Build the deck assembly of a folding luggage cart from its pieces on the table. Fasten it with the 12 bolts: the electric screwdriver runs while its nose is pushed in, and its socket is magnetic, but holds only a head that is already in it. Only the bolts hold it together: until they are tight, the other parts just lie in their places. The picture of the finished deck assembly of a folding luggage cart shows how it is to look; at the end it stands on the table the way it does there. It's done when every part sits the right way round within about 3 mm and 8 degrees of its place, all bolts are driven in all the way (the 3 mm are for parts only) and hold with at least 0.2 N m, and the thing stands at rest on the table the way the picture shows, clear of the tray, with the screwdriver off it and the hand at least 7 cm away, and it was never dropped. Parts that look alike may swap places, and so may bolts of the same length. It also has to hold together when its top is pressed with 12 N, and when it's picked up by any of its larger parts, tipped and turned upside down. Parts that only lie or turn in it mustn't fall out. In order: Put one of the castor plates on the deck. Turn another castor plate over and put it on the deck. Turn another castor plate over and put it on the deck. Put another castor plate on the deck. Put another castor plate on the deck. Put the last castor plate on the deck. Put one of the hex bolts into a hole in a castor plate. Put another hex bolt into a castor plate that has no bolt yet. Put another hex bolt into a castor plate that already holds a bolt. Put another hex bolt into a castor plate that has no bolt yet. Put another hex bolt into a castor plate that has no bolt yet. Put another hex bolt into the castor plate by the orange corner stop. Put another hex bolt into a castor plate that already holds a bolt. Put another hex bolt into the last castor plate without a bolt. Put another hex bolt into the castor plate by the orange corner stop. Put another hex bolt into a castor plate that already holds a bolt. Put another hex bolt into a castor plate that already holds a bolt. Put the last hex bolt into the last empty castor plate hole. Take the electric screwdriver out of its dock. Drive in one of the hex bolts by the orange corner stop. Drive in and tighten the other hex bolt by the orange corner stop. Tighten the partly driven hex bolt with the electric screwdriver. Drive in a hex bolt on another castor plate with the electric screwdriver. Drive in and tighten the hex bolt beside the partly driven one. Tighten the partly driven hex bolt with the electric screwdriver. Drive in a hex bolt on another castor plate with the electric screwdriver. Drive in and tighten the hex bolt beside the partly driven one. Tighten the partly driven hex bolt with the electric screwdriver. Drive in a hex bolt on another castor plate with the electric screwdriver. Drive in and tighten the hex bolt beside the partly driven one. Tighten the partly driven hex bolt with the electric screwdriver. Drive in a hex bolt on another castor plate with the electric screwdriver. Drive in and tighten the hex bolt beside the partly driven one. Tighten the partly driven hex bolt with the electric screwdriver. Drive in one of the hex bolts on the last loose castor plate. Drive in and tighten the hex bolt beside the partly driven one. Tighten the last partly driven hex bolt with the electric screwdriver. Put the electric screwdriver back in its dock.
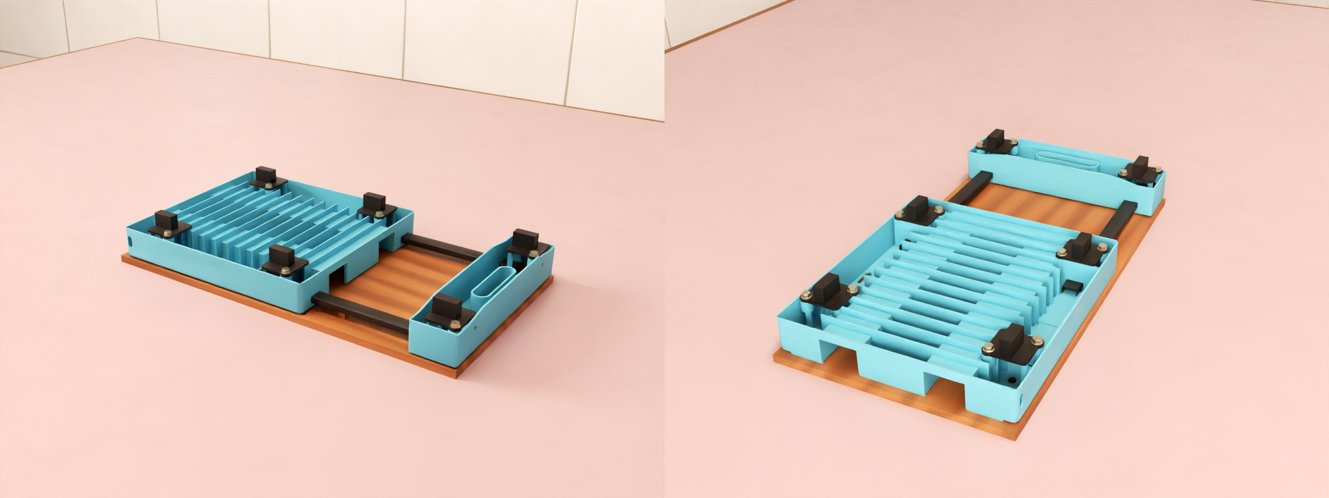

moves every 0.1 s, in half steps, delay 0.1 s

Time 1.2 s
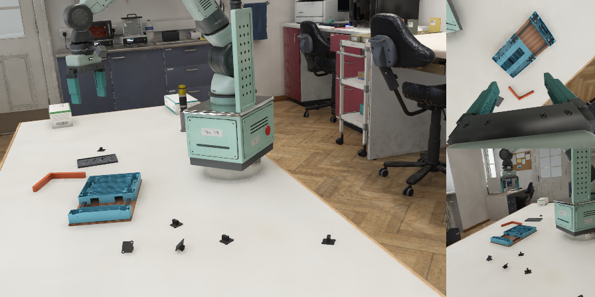C518 R392575603500600500452500412094e457478635

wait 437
R503500499
R507500492
R518500482500502500500
R535496467500506500500
R552490452500508500500
R563482439500510500500
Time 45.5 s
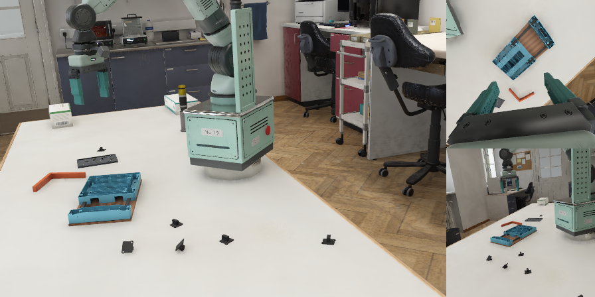C518 R396575599500600500451500413094e459478634

R567478435500510500460
R570476433500510500460e526490500
R575480433500510500460e515492506
R575488433500510500460e507496505
R574500435500510500460e499502497
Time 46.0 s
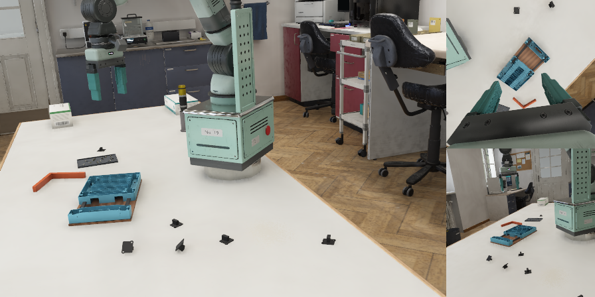C518 R414570582500600500443500418077e466475633

R572514439498510499460e490506492
R572528440499510497472e487510484
R565546446501508498500e481516473
R558560452500506500500
R547574465500506500500
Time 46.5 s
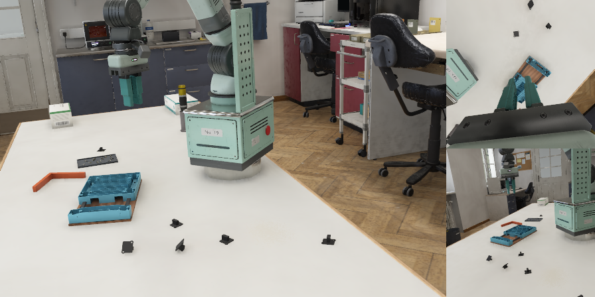C518 R433575566500600501436501423020e464477630

R540586471500506500500
R532592474
R529594477497504501500e475538449
R525594482
R523596486500502500500
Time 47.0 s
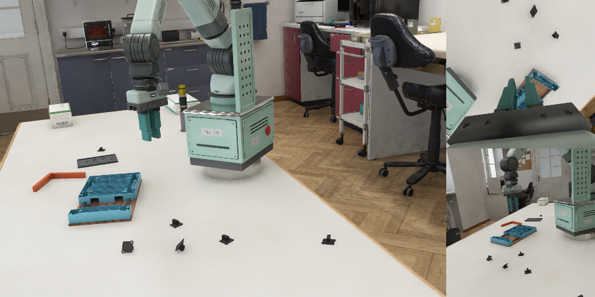C518 R443598558500600501432500426020e459485616

R519596486500502500500
R517598485
R516598487498502499500
R515598489
R515588491500502500500
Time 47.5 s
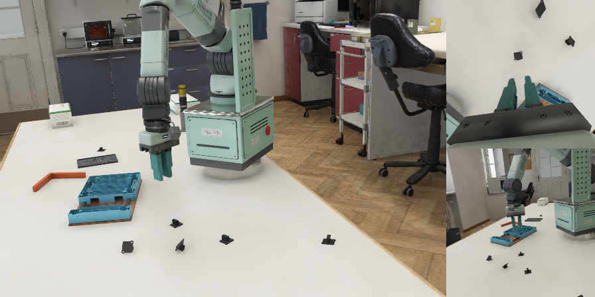C518 R448624554500600501431501428020e455499600

R514574493
R507548494499502502500
R501526496
R503510499
R500502500
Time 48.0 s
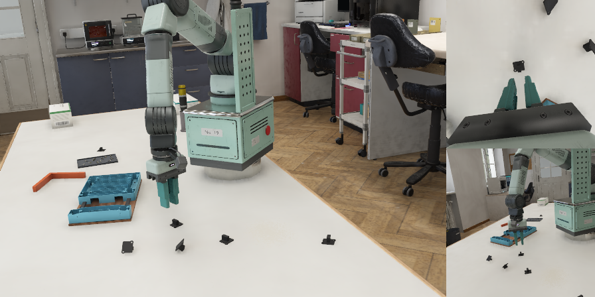C518 R451640552500600501430500429020e456510590

hold
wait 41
R500502500
R503506499
R503514497
R506526496500502500500
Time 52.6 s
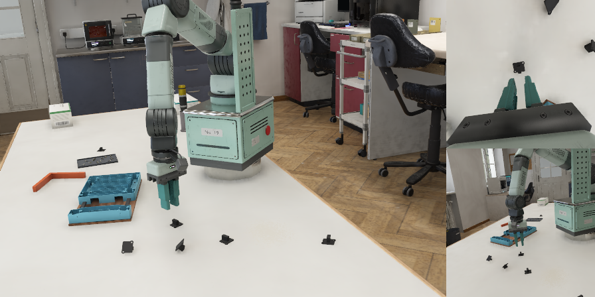C518 R451641552500600500430500429020e456510589

R509534495
R509536493
R504532495498502499500
R503524497
R503518499
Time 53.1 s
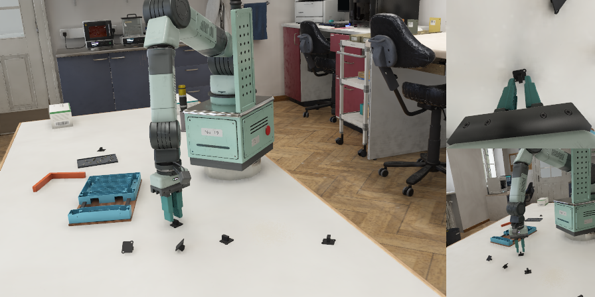C518 R452650551500600500428500430020e457517585

R501512498500500500500
hold
hold
R500500500500500500480
hold
hold
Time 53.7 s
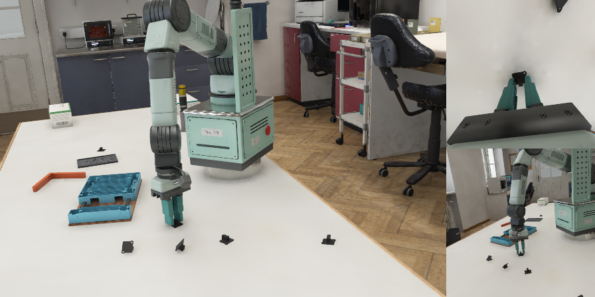C518 R453652550500600500428500430020e457519584

hold
hold
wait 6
Re542496480
hold
hold
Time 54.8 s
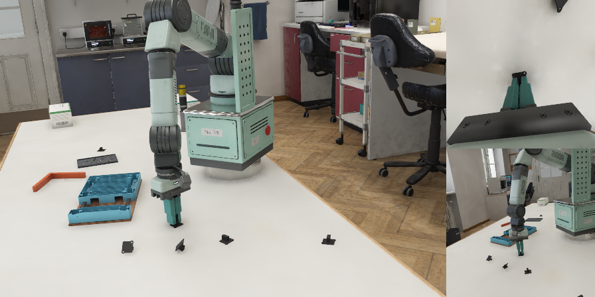C518 R453652550500600500428500430006e460518582

hold
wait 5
R500498500
R499494502
R499488502
R496480505500502500500
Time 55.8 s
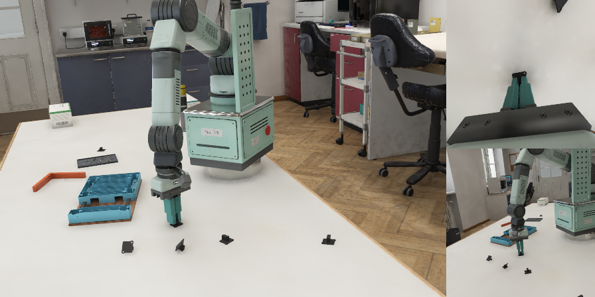C518 R453651550500600500428500430006e462518582

R489466511500506500500
R478452521500510500500
R468440537500516500500
R457440552502520501500
R449448563503526499500
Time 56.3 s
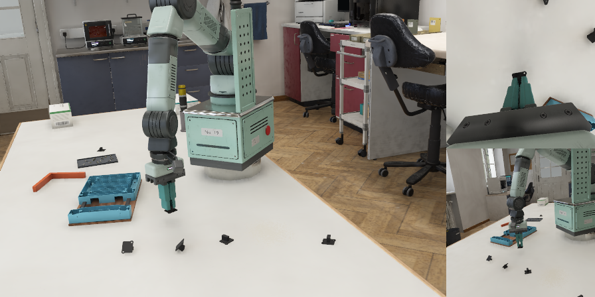C518 R448641555500600500423500436006e461508588

R442460569501530498500
R438474574500532500500
R436488578500532500500
R435498580500532500500
R435506581500534500500
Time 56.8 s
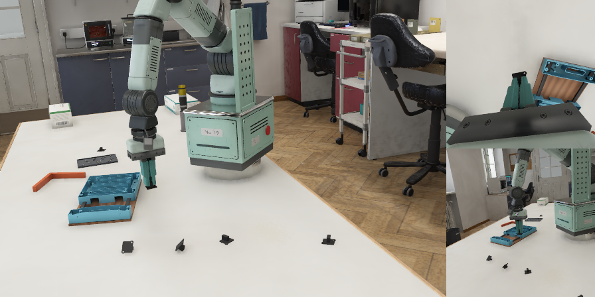C518 R433632574500600500409500458006e453499602

R435512581502534501500
R438518578502532501500
R447522567500528500500
R459522553500522500500
R474520533500514500500
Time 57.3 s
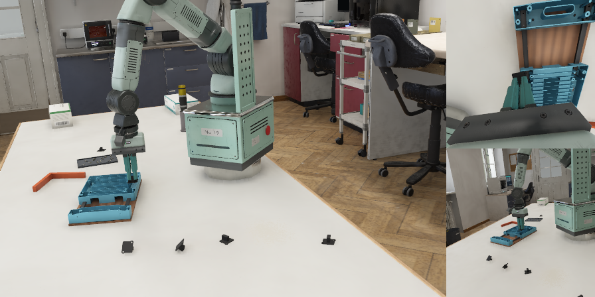C518 R418635594501600500401501486006e441500612

R488516514500506500500
R496510505
R499504502
R500502500
hold
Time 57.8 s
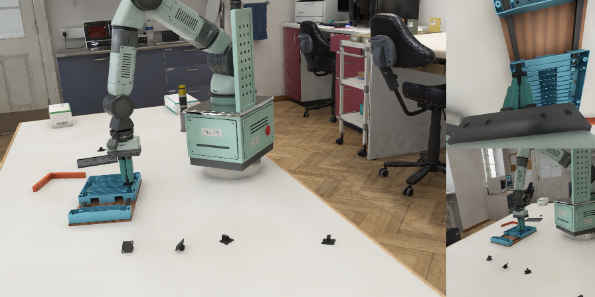C518 R414639599501600500400501493006e436503614

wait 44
R500502500
R500506500
R500510500499502502500
R500516500
R502516501
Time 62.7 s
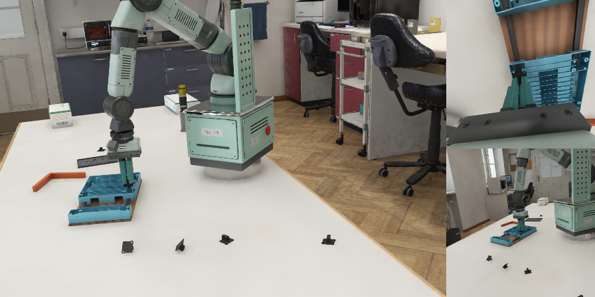C518 R414640599500600500400500493006e436504614

R500514500
R500510500
R500508500
hold
R500502500
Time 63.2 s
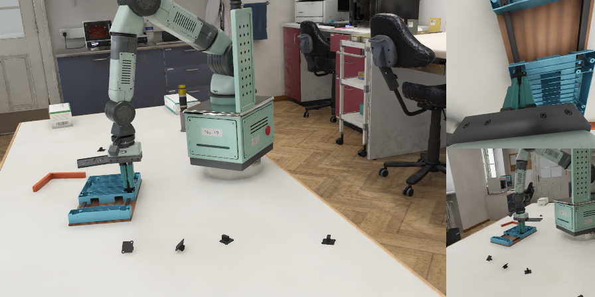C518 R414644599500600500400500494006e434507612

hold
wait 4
Re507502488
hold
hold
R500502500
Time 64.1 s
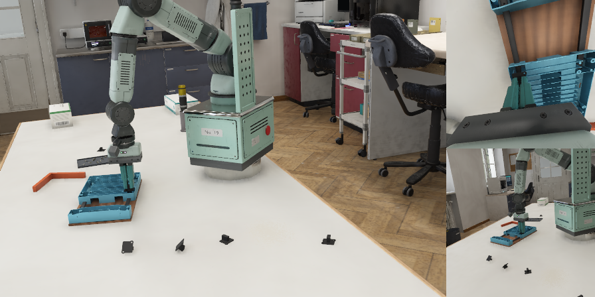C518 R414644599500600500400500493006e435507611

hold
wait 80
R500502500500500500515
R500502500500500500508
hold
hold
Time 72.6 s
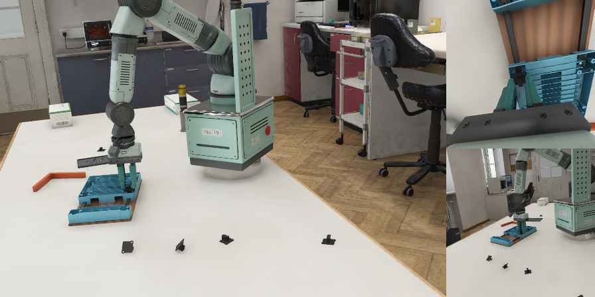C518 R414644599500600500400500493021e435507611

hold
R500498500
R500496500
R500492500
R501486498
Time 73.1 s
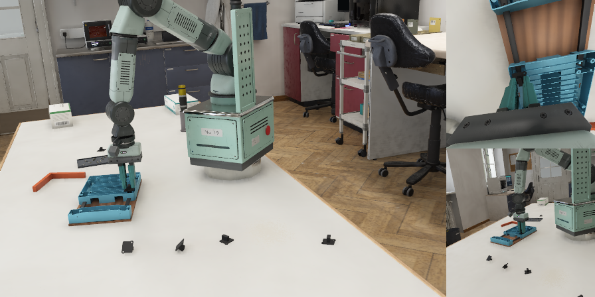C518 R414643599500600500400500493014e435507611

R503480488496502500500
R506474474492502499522
R509468452483502500500
R513466430475502498500
R515472415470504499500
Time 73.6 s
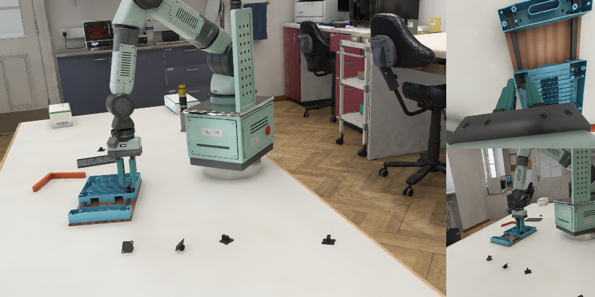C518 R415637591500600491400499495030e437502614

R517478405468504498500
R518484402467504497500
R516492401464504498500
R516498403464502498500
R519500400464502498500
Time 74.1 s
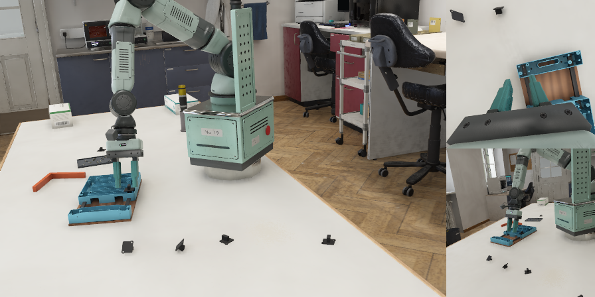C518 R420633566500593462400500499036e430504624

R520502398463504500500
R521504401463504500500e448582516
R520510402464504498500
R522514403466504499500
R519520411468504500500
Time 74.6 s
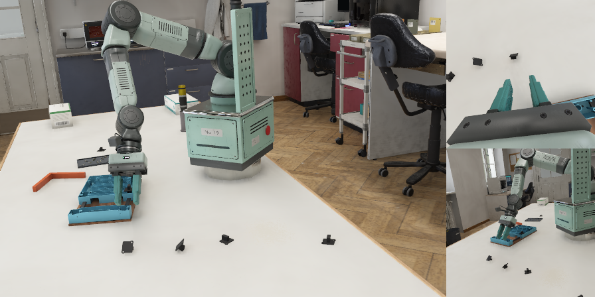C518 R425634540499576435400500502036e416523628

R520522419470502501500
R513520441478502502500
R509514463487502501500
R506508481
R502504494496500500500
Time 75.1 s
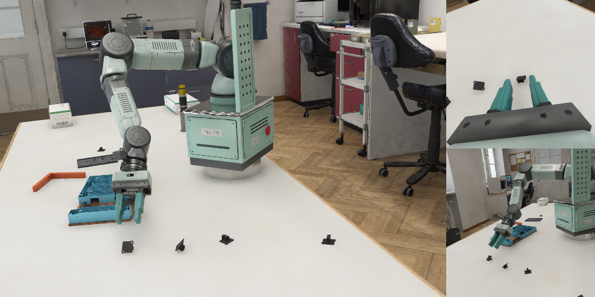C518 R428638524497563422400500504036e410546627

hold
hold
hold
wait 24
R501502498
R500506494
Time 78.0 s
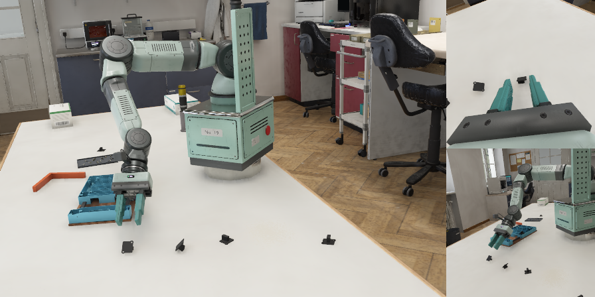C518 R428638524497561421400500504036e410548628

R501514487500502500500
R500526478500504500500
R500532474500506500500
R500534474
R499528480500504500500
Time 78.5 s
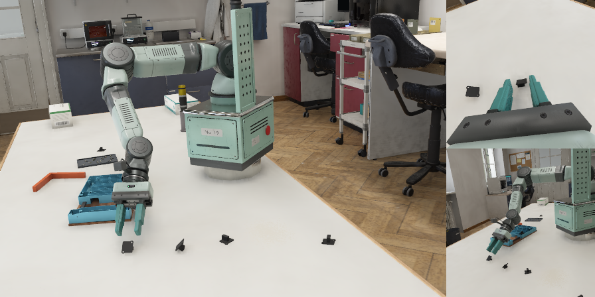C518 R428644519495561421400500507036e411553624

R498522488
R499516493
R500514494
R500512494
R500508496
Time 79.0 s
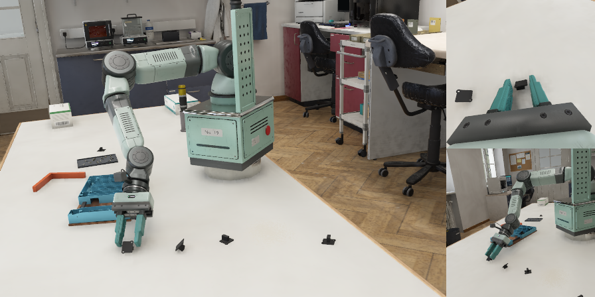C518 R428649516494562421400500508036e412559620

R498506499
hold
R500500500500500500481
hold
hold
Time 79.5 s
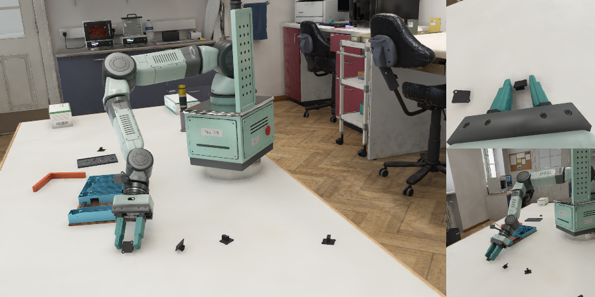C518 R428650515494561421400500508036e412560620

hold
hold
hold
hold
R500500500500500500490
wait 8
Re486552540
hold
hold
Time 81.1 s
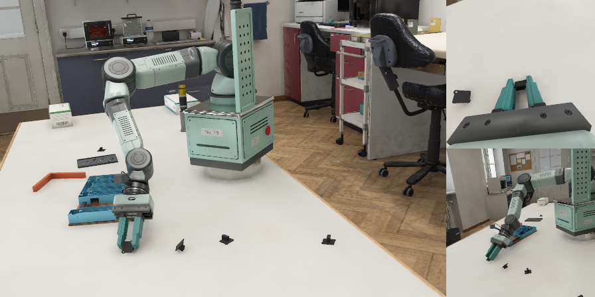C518 R428650515494562421400500508025e411564623

R500500500e499512508
Re497530518
Re497540524
Re498544527
Re500546526
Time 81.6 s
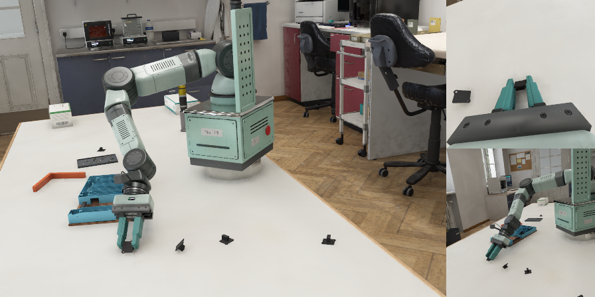C518 R428650515494562421400500508025e410572628

Re502538522
R500496500
R500490500
R499482502502500501500
R501480503506500500500
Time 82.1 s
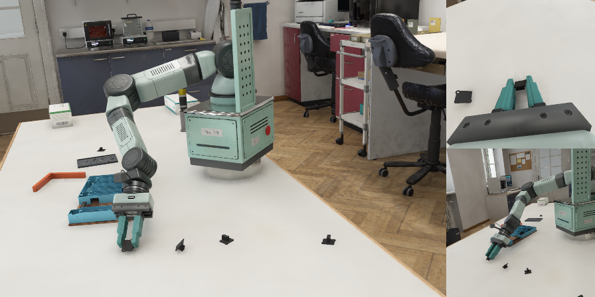C518 R428649515494561421400500508025e410578632

R502480505512500498500
R506486511520500497500
R508494516529500499500
R510498519533500498500e523394438
R509500521536500497500
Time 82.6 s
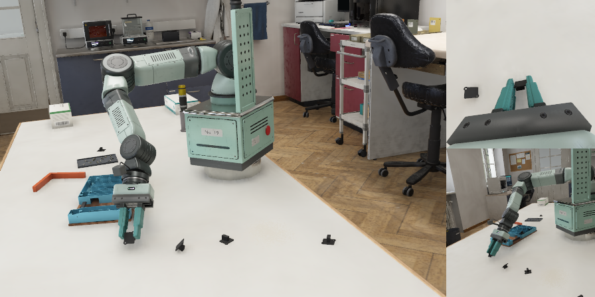C518 R429645518495574433400500508025e410561625

R510500523538500496500
R508498523538500498500e558406426
R507496520538502498500
R509498521538500498500
R511500522538500498500
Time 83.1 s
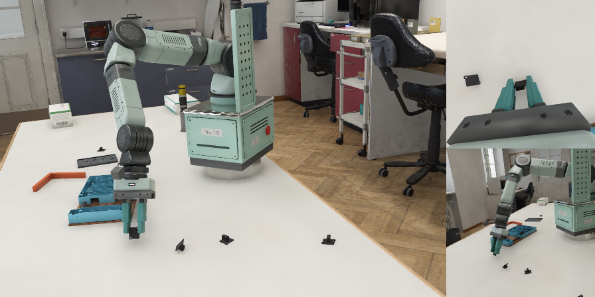C518 R431645524496592461400500508025e422537608

R513502522538500496500
R513500520538500496500
R511502522538500496500
R511500522538500498500
R511500522538500498500
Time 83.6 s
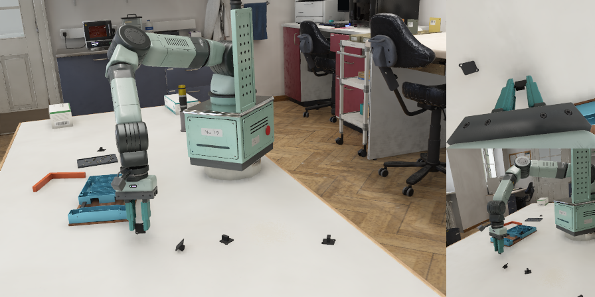C518 R434645530500600494400500508025e426540601

R511500522536500497500
R511502522536500497500
R511502522538500498500
R511500522538500498500
R509500521535500499500
